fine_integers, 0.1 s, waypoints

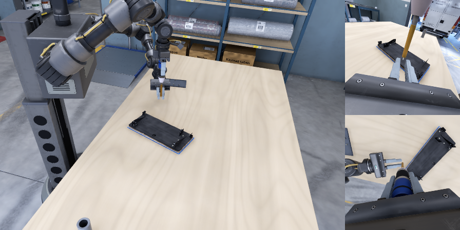R 481 -3 1024, 0 0 -100, 17 -99 0, 35. L 481 14 864, 0 -97 -22, -100 0 0, 14. Base. Camera 402 -1124 1575, 11 80 -59, 99 -9 6
48073,-264,102441,-31276,-2636,-49,3548,48090,1361,86433,13722,-13743,10933,1365,0,0,0

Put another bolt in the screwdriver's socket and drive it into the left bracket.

47425,-798,103056,-31276,-2601,-56,2550,48227,2609,86925,13745,-13679,10988,1365,-2,1,6
